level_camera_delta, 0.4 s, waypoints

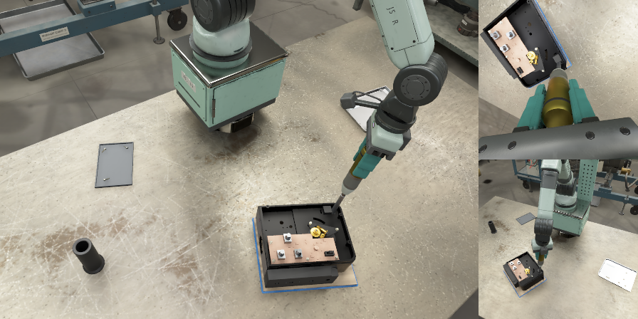R 306 591 448, -12 99 -8, 25 11 96, 33. Camera 829, 6 80 60, 100 -8 0

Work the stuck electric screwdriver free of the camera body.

R510500500498500504467
